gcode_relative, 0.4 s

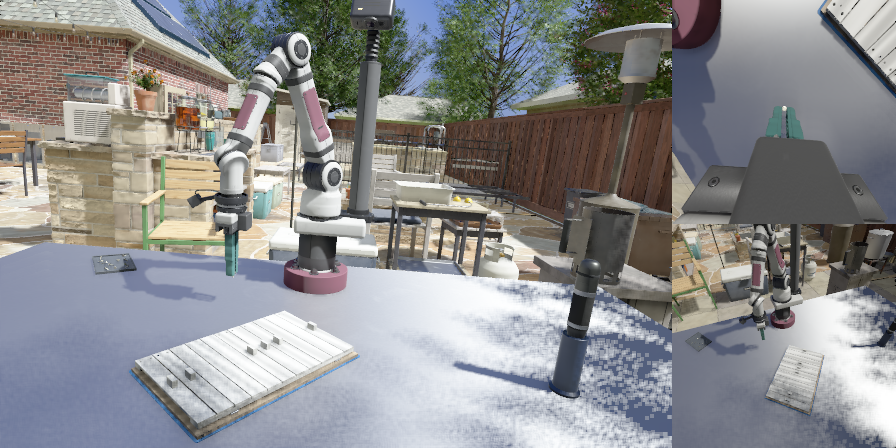R 176 -179 82, -8 0 -100, 99 -14 -8, 6. Camera 1064 57 396, -98 -1 -21, -3 100 7

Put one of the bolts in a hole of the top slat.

G91 G1 X40.3 Y75.7 Z-13.9 A10.7 B-3.5 C3.2 S0.0
